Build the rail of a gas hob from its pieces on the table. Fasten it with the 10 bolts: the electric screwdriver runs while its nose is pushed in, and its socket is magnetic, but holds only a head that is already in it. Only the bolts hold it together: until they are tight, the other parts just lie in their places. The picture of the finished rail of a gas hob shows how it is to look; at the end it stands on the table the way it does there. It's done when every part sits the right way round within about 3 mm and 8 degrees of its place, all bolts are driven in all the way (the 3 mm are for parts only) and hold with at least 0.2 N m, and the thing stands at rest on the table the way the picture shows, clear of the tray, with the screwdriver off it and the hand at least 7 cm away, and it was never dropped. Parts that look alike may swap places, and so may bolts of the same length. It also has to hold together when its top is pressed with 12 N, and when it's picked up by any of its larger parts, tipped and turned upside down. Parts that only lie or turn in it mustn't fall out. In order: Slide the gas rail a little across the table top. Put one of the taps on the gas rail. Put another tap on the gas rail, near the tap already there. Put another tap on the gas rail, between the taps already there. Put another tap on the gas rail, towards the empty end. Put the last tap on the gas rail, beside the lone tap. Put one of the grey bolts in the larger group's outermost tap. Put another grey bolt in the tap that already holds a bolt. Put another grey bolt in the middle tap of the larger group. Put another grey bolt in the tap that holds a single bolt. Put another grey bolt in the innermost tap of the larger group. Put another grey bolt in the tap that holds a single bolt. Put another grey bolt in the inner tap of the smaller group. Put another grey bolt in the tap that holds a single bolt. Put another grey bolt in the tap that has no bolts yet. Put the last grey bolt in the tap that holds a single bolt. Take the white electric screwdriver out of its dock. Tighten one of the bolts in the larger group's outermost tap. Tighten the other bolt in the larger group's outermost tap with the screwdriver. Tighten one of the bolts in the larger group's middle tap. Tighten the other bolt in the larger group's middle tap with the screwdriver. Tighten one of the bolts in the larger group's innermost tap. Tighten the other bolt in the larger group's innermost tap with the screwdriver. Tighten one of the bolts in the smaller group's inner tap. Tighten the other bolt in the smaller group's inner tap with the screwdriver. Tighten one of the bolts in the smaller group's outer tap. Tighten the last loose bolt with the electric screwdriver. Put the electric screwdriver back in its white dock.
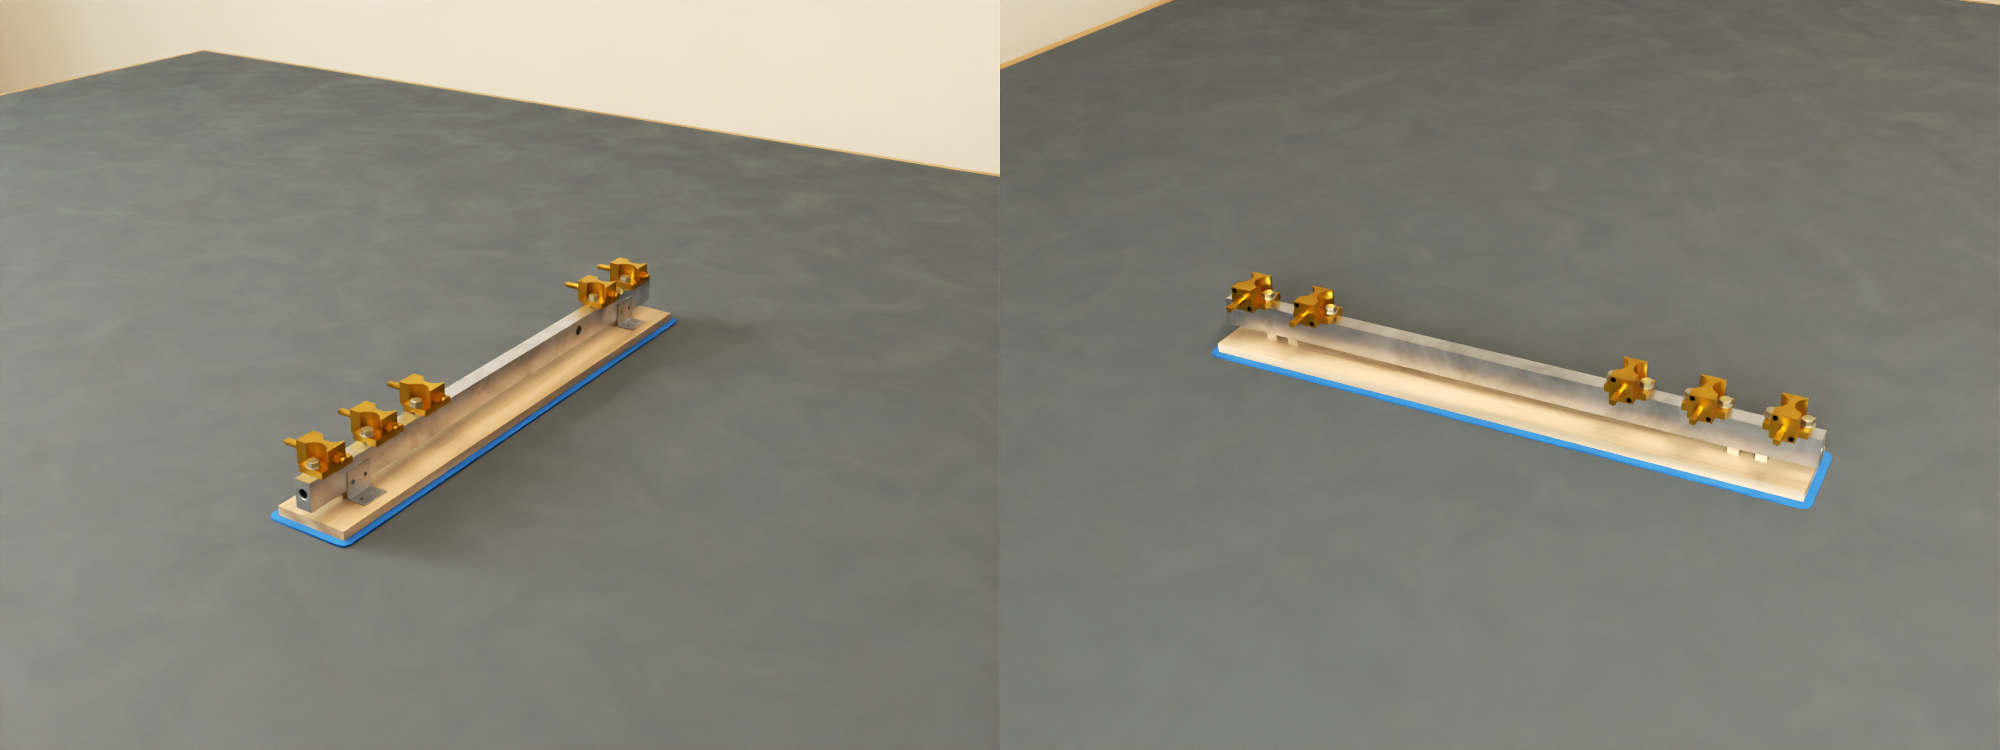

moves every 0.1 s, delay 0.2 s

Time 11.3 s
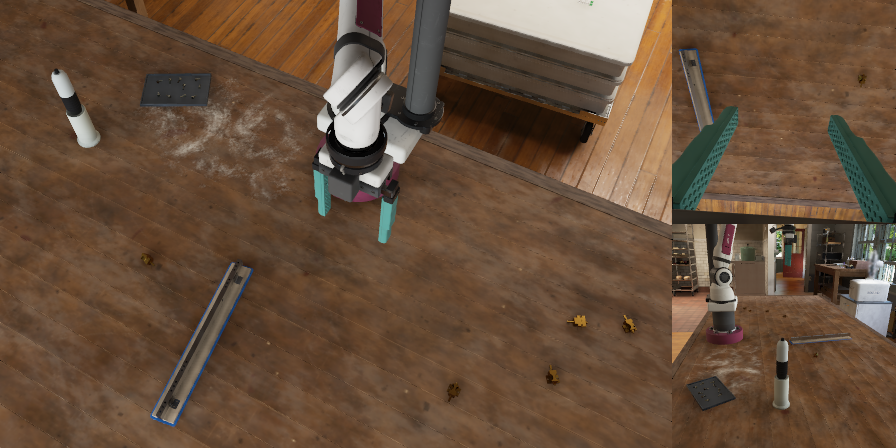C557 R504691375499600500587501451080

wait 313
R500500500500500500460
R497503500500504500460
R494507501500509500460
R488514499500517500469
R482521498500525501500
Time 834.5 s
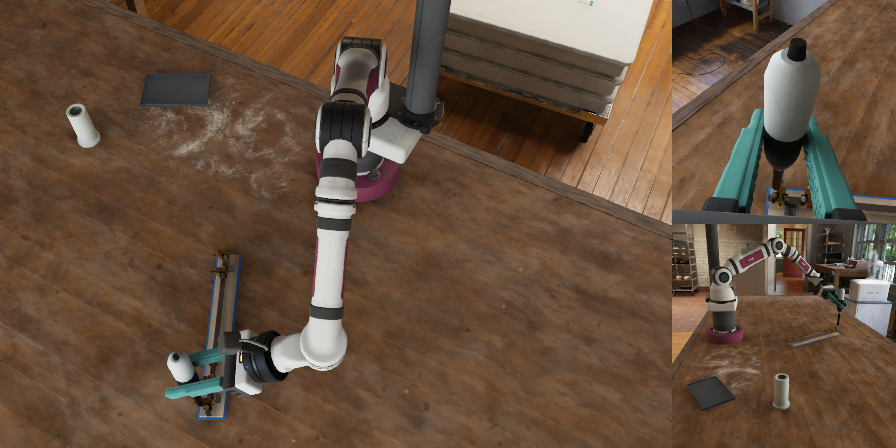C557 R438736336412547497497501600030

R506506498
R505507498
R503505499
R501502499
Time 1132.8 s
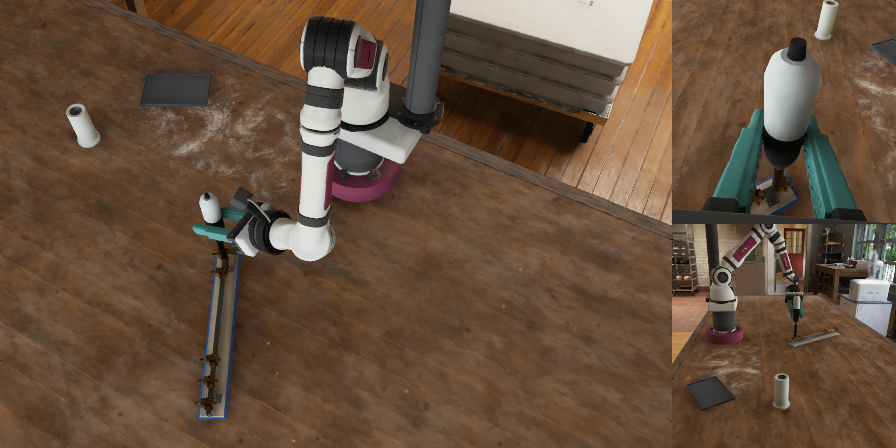C557 R441740409424547544550501586029

hold
R500501500
hold
hold
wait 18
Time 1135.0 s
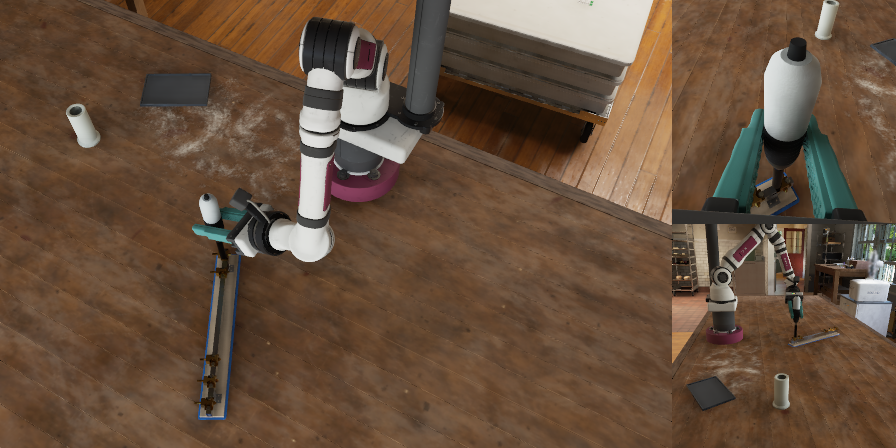C557 R440740409424547544550501586029

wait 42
R501501500
hold
R501501501
hold
hold
hold
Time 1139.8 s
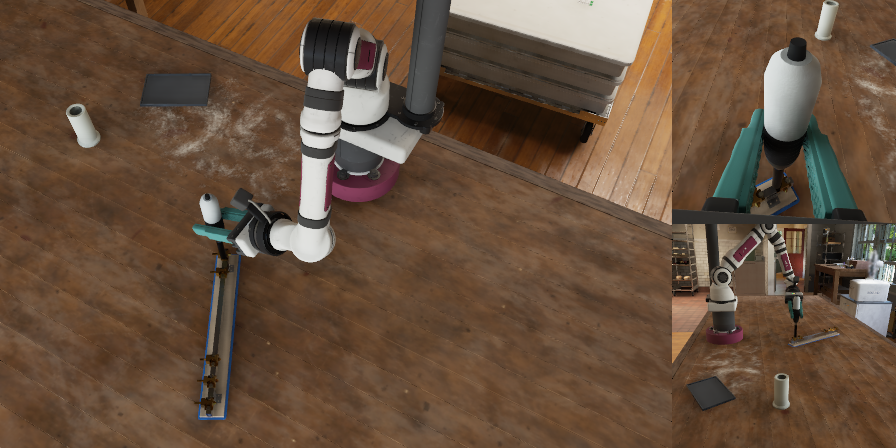C557 R441740409423547544550501586029

hold
hold
hold
hold
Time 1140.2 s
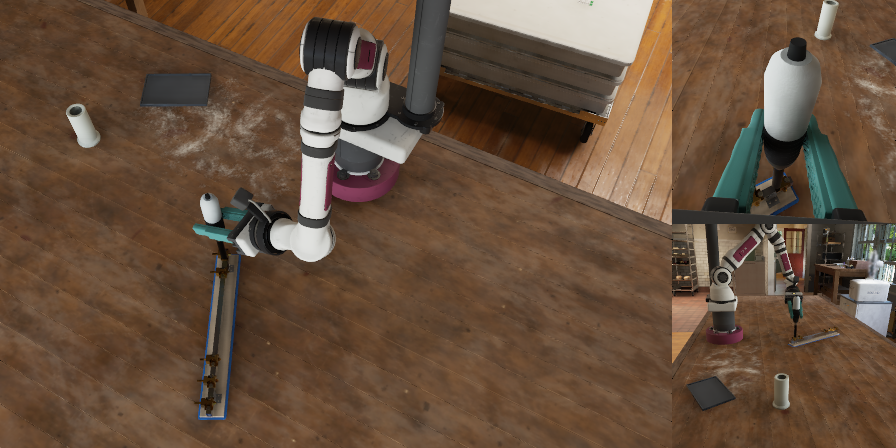C557 R441740409423547544550501586029

hold
hold
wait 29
R500500499
hold
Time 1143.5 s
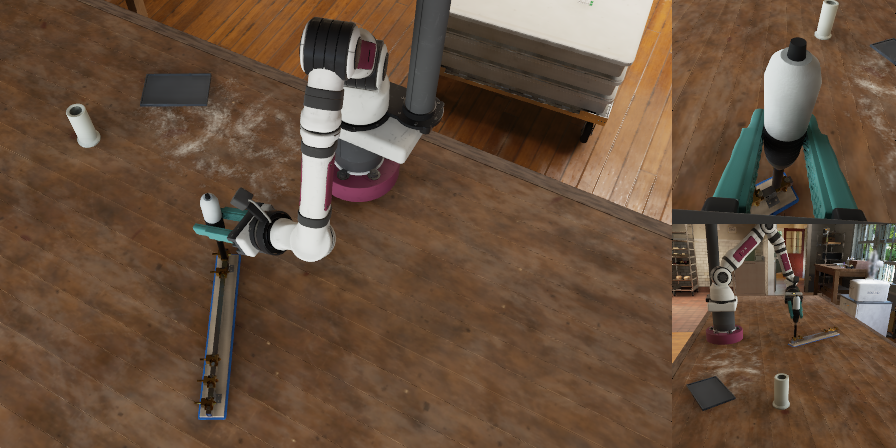C557 R441740409424547544550501586029

hold
R500500499
hold
hold
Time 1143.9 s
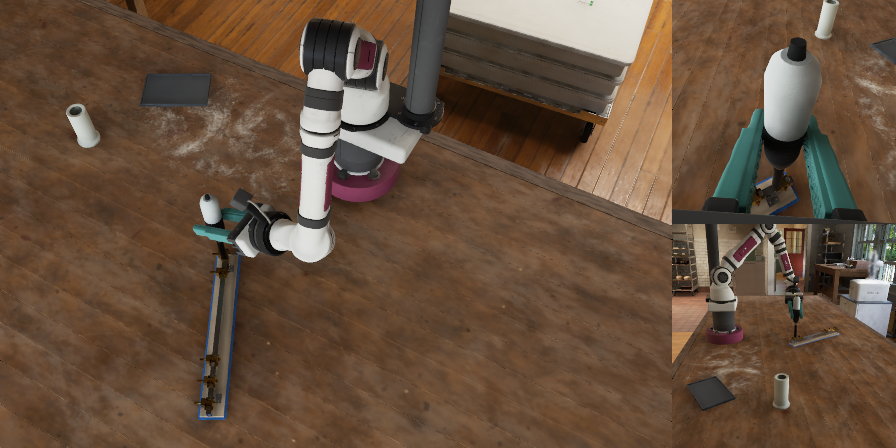C557 R441740409424547544551501586029

hold
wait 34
R501500500
hold
R500500499
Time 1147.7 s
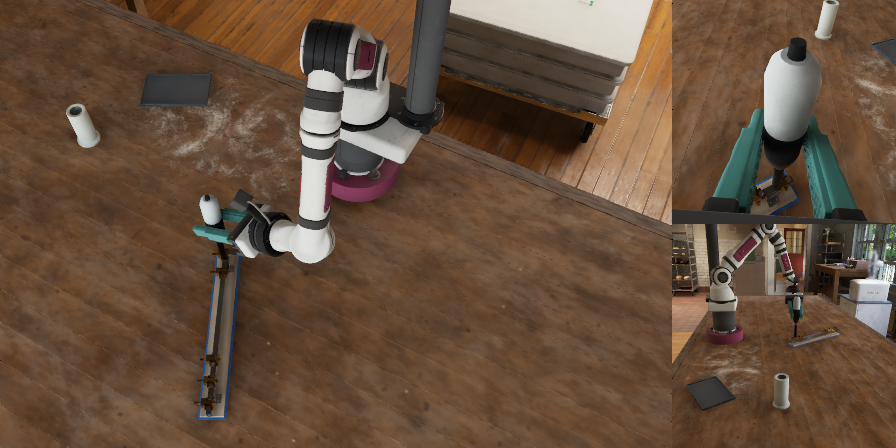C557 R441740409424547544550500586029

hold
hold
R500500500
hold
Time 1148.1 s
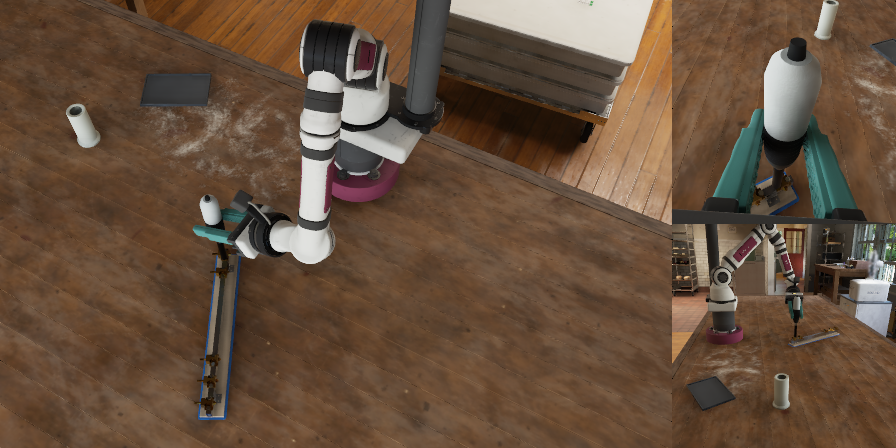C557 R441740409424547545551500586029

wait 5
R500501500
hold
R500502500
hold
hold
hold
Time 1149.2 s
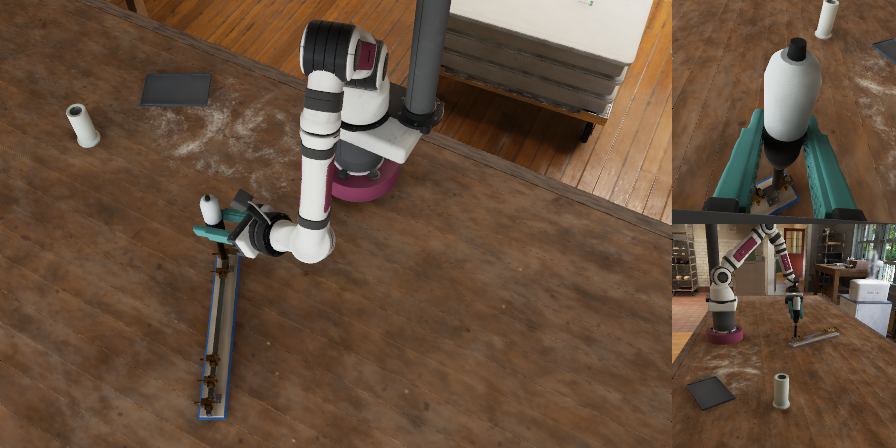C557 R441741409424547544550501586029

R500502499
hold
R500502500
hold
hold
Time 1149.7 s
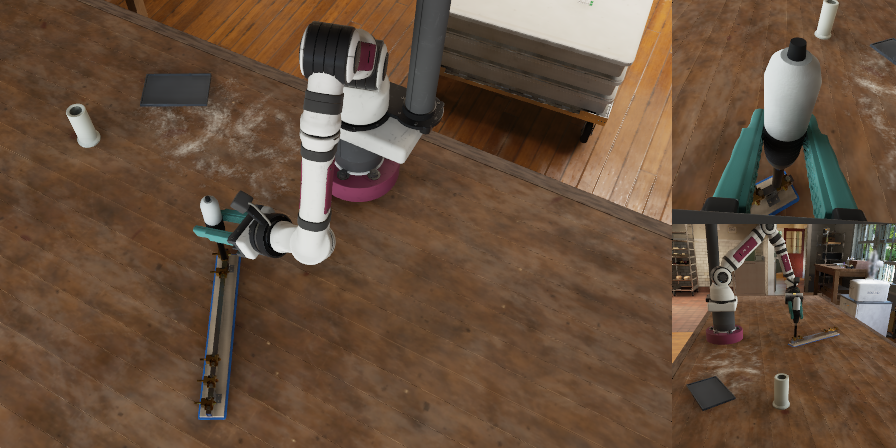C557 R441741409424547545551500586029

R500502500
hold
R500502500
hold
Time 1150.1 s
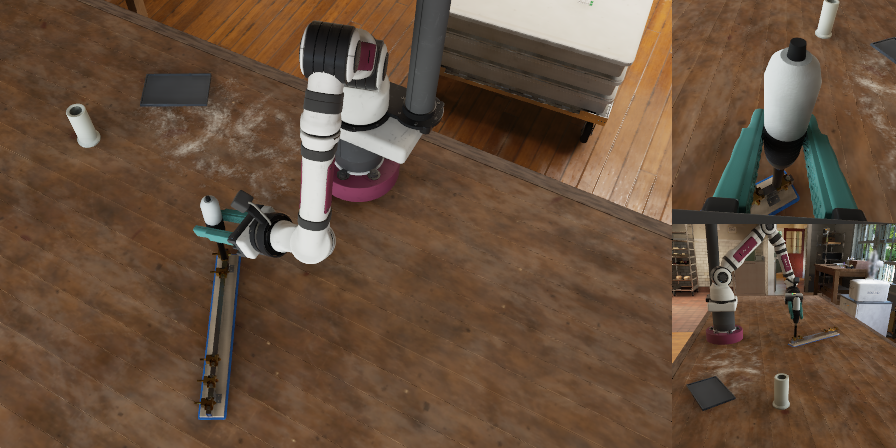C557 R441741409424547544550501586029

hold
hold
hold
hold
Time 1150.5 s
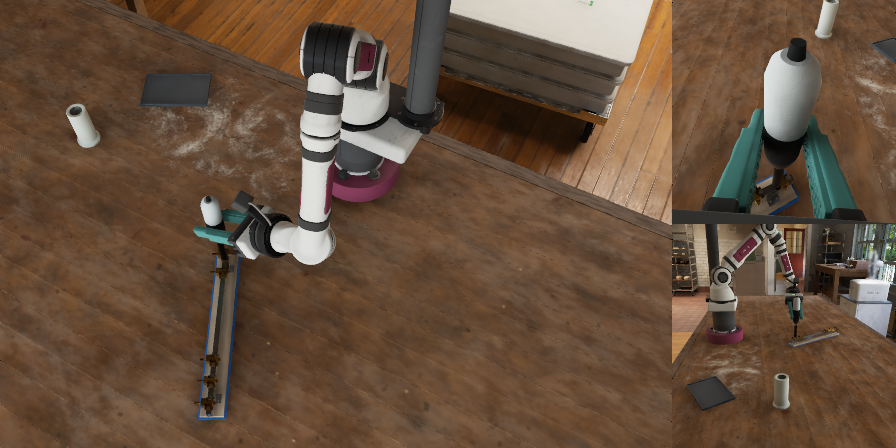C557 R441741409424547544550501586029

hold
hold
hold
R499502500
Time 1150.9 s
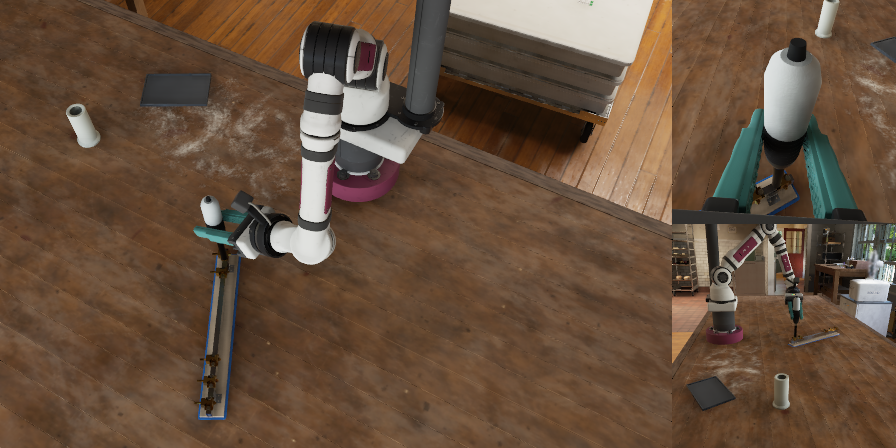C557 R441741409424547544550501586029

hold
R500502500
R500503500
hold
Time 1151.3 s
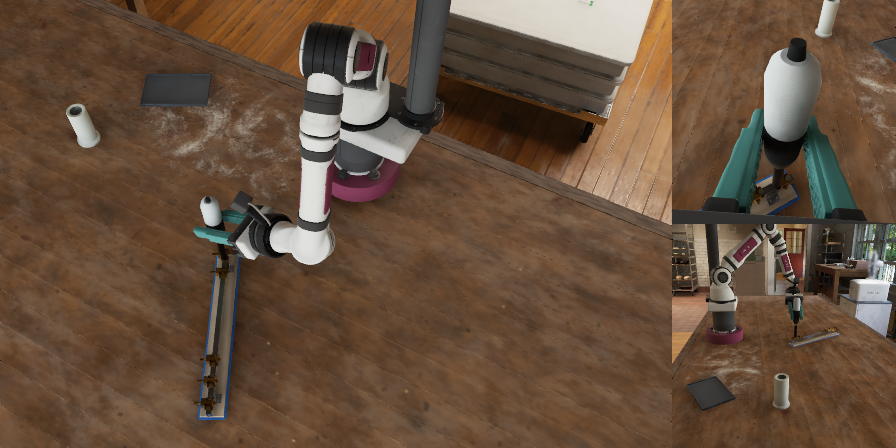C557 R441741409424547544550500586029

R499503500
hold
hold
hold
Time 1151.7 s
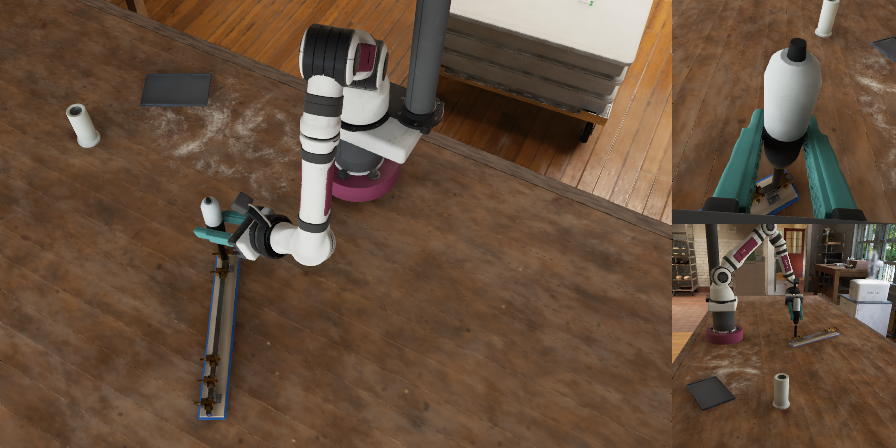C557 R441742409424547544550500586029

R499503500
R500503500
hold
R500503501
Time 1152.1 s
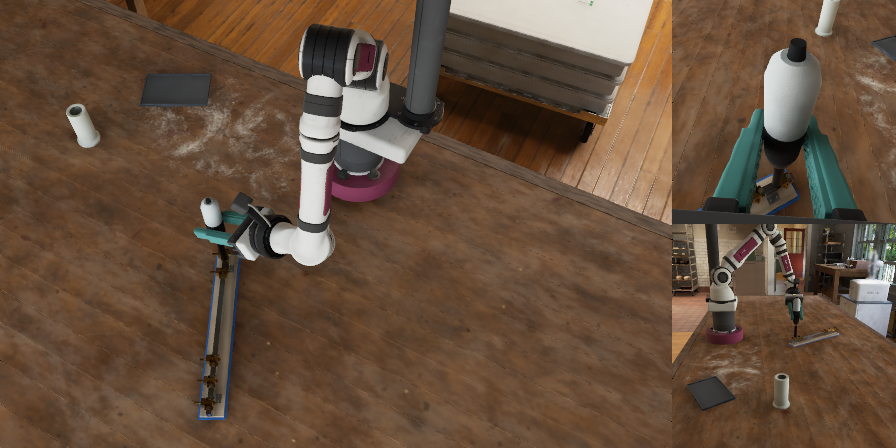C557 R441742408424547544551500586029

hold
hold
hold
hold
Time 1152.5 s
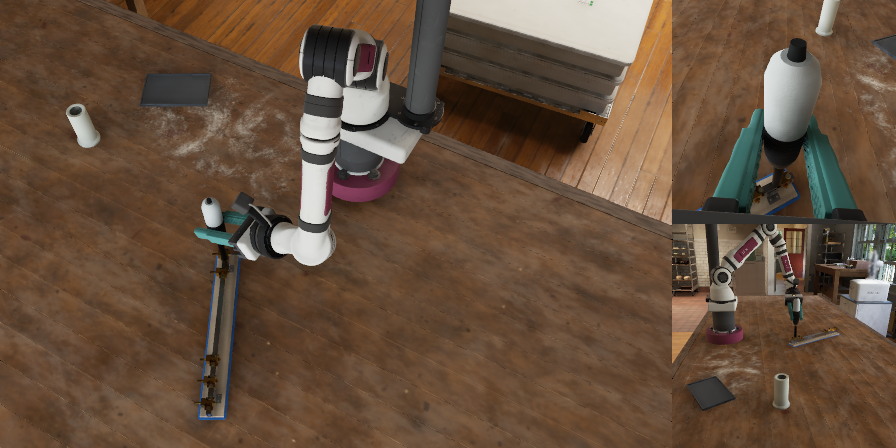C557 R441742409424547544550501586029

hold
hold
hold
hold
